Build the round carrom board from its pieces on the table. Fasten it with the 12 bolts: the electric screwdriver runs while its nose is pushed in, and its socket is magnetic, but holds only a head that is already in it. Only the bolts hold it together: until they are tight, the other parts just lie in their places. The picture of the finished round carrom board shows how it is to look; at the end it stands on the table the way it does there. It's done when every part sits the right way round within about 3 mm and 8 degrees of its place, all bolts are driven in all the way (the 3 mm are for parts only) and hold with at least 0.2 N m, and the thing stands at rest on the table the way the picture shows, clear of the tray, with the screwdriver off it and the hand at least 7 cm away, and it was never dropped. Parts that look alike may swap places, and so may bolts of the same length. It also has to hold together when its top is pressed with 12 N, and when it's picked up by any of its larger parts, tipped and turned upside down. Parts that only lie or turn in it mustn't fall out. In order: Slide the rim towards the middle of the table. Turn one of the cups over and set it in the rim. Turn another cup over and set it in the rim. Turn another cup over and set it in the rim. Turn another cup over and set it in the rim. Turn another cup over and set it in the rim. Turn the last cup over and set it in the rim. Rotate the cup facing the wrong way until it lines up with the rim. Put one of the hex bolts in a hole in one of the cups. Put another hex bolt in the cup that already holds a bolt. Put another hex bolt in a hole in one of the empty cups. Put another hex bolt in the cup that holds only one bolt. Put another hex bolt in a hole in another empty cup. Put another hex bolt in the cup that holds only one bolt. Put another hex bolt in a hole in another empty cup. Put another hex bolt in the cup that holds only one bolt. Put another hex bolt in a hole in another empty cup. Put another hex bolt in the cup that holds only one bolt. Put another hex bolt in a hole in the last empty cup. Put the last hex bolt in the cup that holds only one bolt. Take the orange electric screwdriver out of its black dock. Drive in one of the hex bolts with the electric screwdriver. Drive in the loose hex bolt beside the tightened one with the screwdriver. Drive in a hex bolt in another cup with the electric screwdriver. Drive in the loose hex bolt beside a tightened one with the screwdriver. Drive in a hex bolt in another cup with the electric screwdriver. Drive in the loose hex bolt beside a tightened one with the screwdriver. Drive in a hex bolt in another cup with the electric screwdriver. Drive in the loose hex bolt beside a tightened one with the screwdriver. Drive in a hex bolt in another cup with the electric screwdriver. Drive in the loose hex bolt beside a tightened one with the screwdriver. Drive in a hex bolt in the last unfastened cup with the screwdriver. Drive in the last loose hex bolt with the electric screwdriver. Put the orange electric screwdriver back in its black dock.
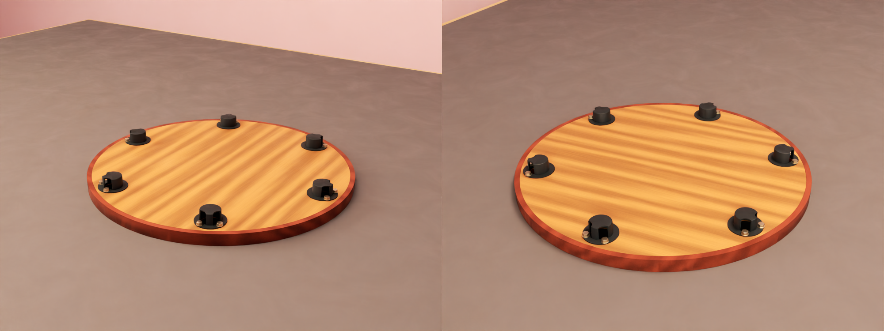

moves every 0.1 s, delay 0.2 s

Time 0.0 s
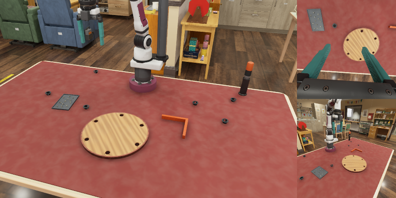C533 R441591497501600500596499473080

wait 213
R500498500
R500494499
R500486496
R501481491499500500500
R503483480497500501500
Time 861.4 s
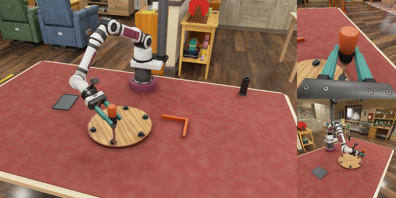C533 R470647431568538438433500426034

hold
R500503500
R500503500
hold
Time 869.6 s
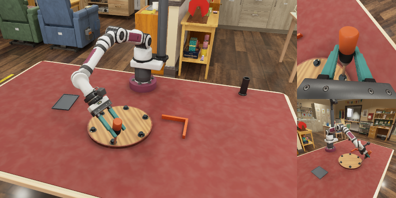C533 R475652419559569459431517430034

R501496499
R501494500499500499500
R500493500
R500493500
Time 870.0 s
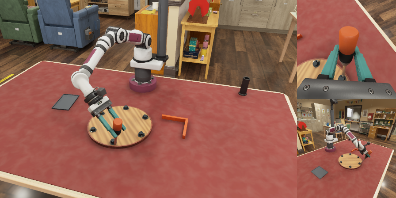C533 R475651419560568458432516429034

R498490501499500500500
R496486503496501499500
R491486507492503497500
R487489511488504495500
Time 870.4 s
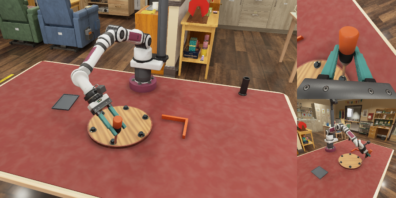C533 R475647419560567456431515429034

R484491513486505494500
R483492514485506494500
R483494514486506495500
R485496513487505495500
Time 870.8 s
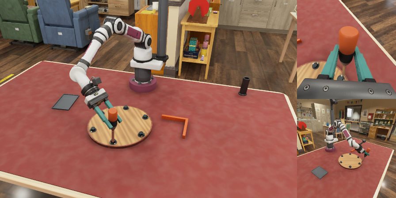C533 R470643423561553441427507432034

R489500510491503496500
R494506506495501498500
R498507502
hold
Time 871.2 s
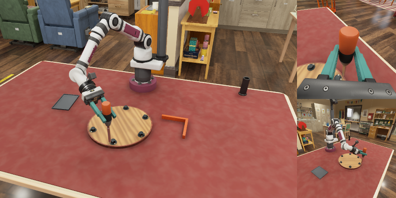C533 R465642428559539429423500436034

R500500500500500500500
hold
hold
hold
hold
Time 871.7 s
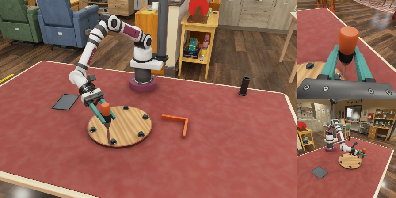C533 R464644428559538429423500436034

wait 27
R500500503
R500501505
R500502506
R500502505
R500502504
R500503502
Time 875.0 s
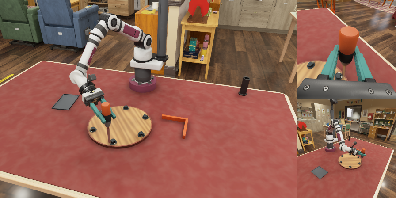C533 R464644430559538429423500436034

R500503501
R501503500
R500502500
R500502500
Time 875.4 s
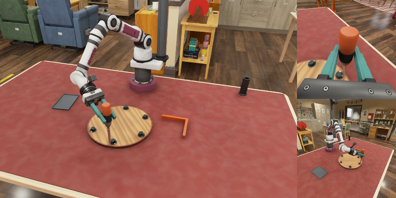C533 R465645431559538429423500436034

hold
hold
R501501499
hold
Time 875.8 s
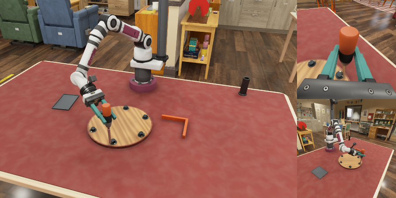C533 R465646431559538429423500436034

R501501498
R501501498
hold
R501501499
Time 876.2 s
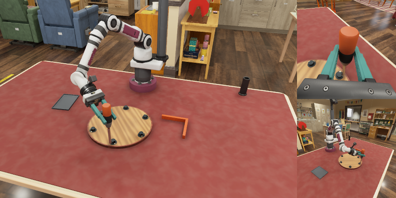C533 R465646430559538429423500436034

R501501499
hold
R501499500
R500497499
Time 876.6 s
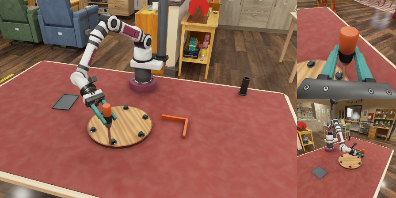C533 R465646430559538429423500436034

R499494497
R497492495
hold
R499497498
hold
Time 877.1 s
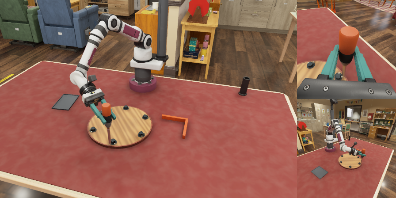C533 R464644428559538429423500436034

R500499500
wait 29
R500500501
R500500503
R500500505
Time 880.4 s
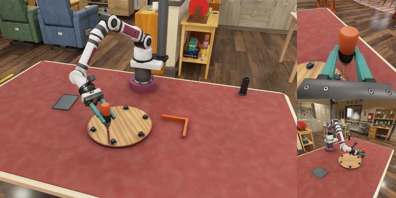C533 R464644428559538429423500436034

R500500506
R500501505
R500502503
R500502501
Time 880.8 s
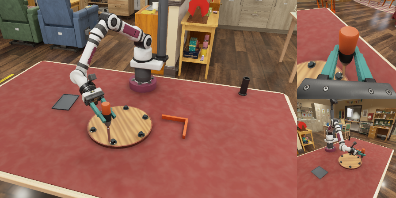C533 R464644431559538429423500436034

R500502501
R500502500
R500502500
hold
